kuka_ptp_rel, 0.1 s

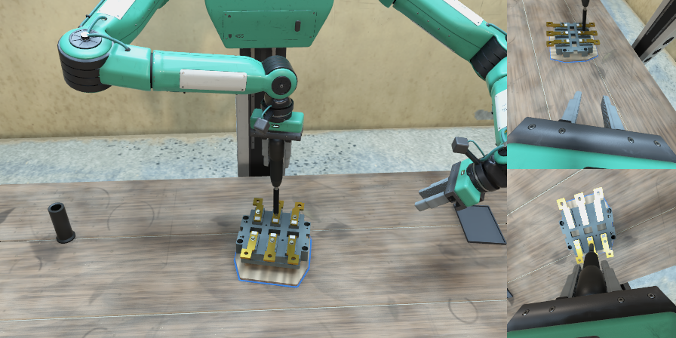R joints 78 20 -99 114 -107 82 -70, 435 1 246, 1 2 -100, -26 -97 -2, 35. L joints 45 51 -54 79 -72 92 -101, 545 315 210, -35 -60 -72, -87 49 1, 36. Torso joints 791. Camera 1298 -93 864, -80 4 -60, 5 100 0

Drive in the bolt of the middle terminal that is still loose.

R: PTP_REL {A1 0.00, A2 -0.05, A3 0.01, A4 -0.07, A5 0.01, A6 0.01, A7 -0.01}
R: GRIP(0.4)
